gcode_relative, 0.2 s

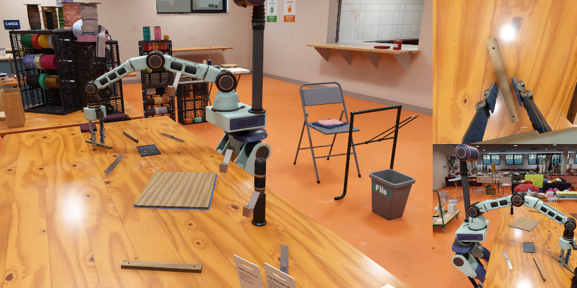R 658 -238 23, 0 0 -100, -89 -45 0, 38. Base. Camera 881 1750 620, -39 -87 -31, -91 42 -2

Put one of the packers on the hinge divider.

G91 G1 X0.1 Y1.0 Z0.2 A0.0 B0.0 C0.0 S0.0
